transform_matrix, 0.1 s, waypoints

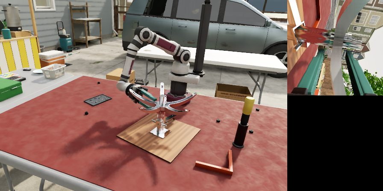R 413 -34 147, 49 87 -8, -1 10 100, 42. Camera 1217 218 557, -86 -32 -40, -36 93 3
matrix: -0.871 -0.009 0.492 0.413 0.489 0.096 0.867 -0.034 -0.055 0.995 -0.079 0.147; gripper: 0.042

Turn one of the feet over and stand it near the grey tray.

matrix: -0.870 -0.016 0.493 0.405 0.490 0.097 0.866 -0.047 -0.062 0.995 -0.076 0.148
